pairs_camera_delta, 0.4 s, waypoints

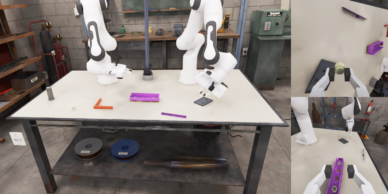R -106 -172 1423, 100 8 2, -2 38 -93, 32. L 365 -24 1343, -57 77 31, -80 -60 1, 19. Camera 674, -5 -90 -43

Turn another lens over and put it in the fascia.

R: position x=+12 y=-9 z=-29 rotation rx=+3.6 ry=+9.1 rz=-4.6 | L: position x=-158 y=-48 z=+14 rotation rx=+4.0 ry=-7.7 rz=+19.4 grip=-19
